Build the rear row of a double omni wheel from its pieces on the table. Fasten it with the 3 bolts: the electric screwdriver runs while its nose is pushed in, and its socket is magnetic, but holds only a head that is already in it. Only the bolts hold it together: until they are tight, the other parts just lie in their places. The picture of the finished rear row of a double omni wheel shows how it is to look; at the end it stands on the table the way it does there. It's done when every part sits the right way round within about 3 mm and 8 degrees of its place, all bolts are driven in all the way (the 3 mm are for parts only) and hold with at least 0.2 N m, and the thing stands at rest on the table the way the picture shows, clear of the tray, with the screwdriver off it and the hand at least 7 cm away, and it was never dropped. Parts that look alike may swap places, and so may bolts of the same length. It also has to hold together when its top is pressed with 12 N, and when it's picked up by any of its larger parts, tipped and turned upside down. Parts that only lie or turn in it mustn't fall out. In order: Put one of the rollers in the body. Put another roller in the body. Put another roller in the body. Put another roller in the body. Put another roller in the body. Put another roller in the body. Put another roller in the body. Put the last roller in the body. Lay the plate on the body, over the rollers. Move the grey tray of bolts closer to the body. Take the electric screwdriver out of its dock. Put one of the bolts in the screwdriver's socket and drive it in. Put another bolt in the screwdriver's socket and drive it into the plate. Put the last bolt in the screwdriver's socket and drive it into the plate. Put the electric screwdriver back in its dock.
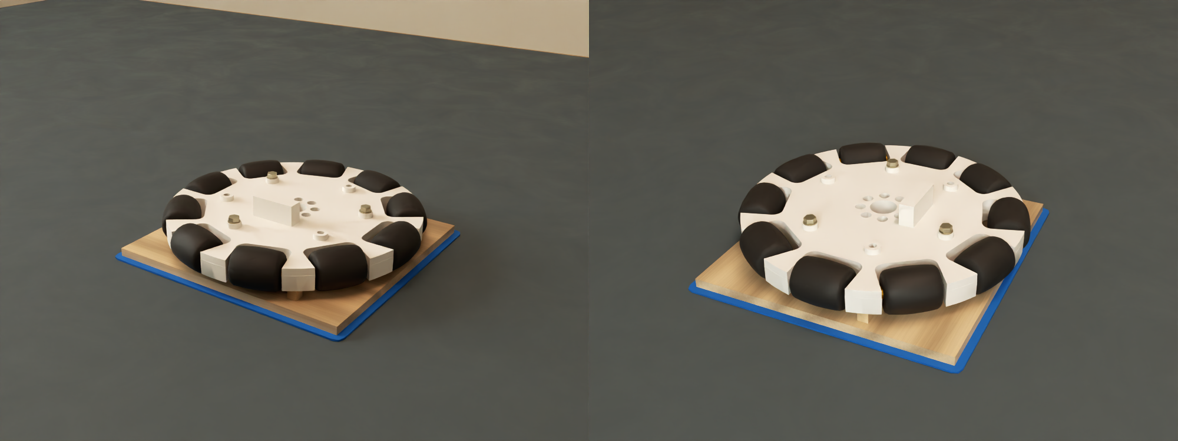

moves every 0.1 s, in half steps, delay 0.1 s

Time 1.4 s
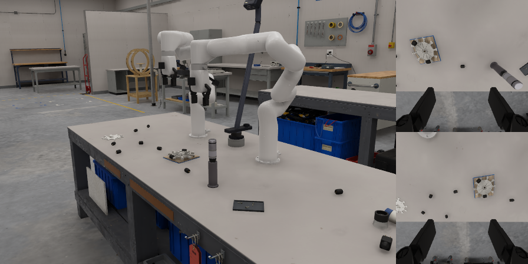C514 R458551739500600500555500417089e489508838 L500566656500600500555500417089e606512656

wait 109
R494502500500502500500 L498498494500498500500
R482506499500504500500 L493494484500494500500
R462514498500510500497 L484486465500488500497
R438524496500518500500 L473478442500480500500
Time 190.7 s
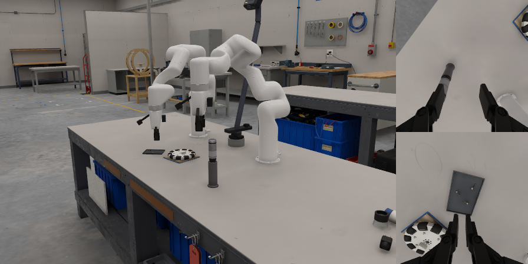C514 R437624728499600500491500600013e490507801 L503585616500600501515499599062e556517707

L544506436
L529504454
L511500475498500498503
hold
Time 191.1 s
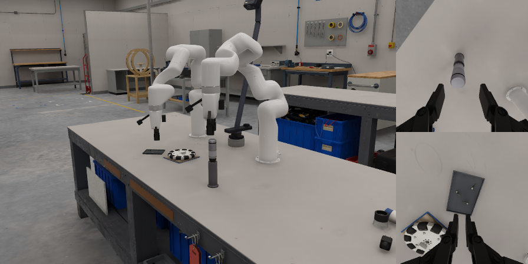C514 R437624728499600500491500600013e490507801 L512586602500600502515498599062e555514699

hold
L500502500500500500497
hold
L500500500
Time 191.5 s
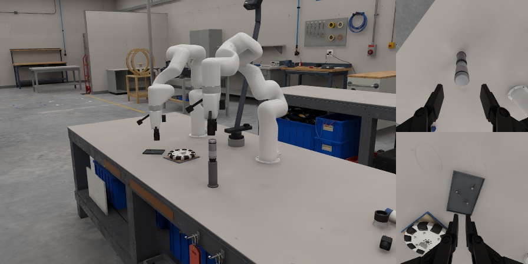C514 R437624728499600500491500600013e490507801 L513585601501600501515499599064e554514698

hold
hold
hold
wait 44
R496502498500496498500 L500504500
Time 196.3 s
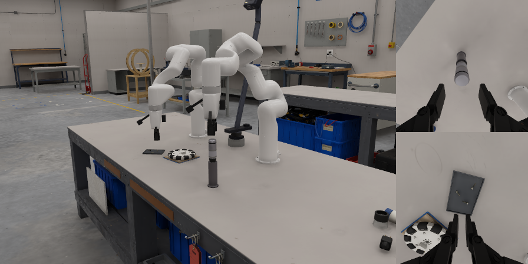C514 R437624728499600500491500600013e490507801 L513585601501600501515499599060e554514698

R488504495504488494500e512508467 L500514500
R482508493507480488500 L500528502
R480510491509472484500 L500542502
R480514493509470482500 L500550500
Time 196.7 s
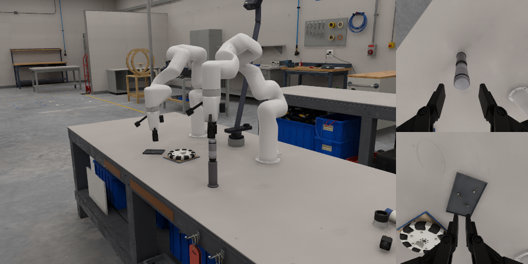C514 R435625727505600503480498598013e492509795 L513590601501600501515499599060e554514698

R488518493509470482500 L500552500
R492522498507470480500 L500546500
R498524500505470480500 L500536500
R500526502505472480500 L502526498
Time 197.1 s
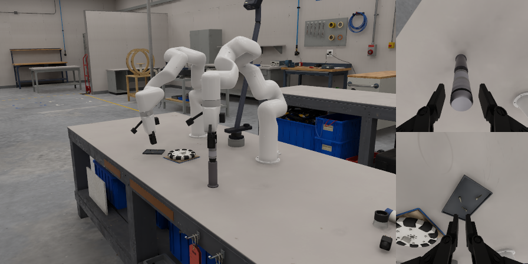C514 R432630726517598512457496590013e490515783 L513600601501600501515498599060e553515696

R502526502505472478500 L500520500
R502528502503476482500 L500514500498500500460
R500526500501488490500 L500506500500500500460
R500520500500496496500 L500500500500500500460
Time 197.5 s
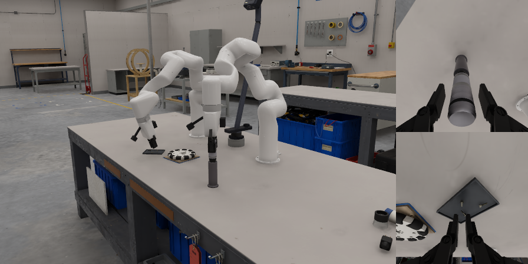C514 R433635727527595519441500581013e485520775 L513604601501600501515499599060e552515695

R498508500 L500500500500500500460
L500500500500500500460
L500500500500500500461
L500500500
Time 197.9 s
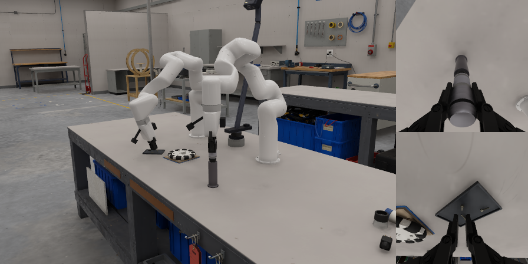C514 R432637726527594519440501580013e484522773 L513604601501600501515499599034e552515695

hold
hold
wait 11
R500502500
R500506500
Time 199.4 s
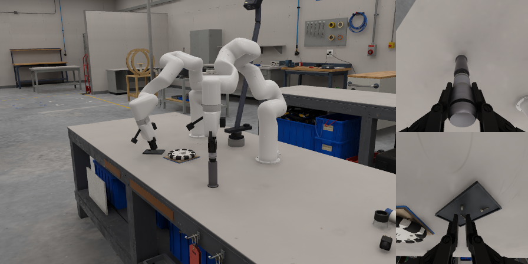C514 R432637727527594519441501580013e484522773 L513604601501600501515499599034e552515695

R500510500
R498512500
R498512498
R500508498
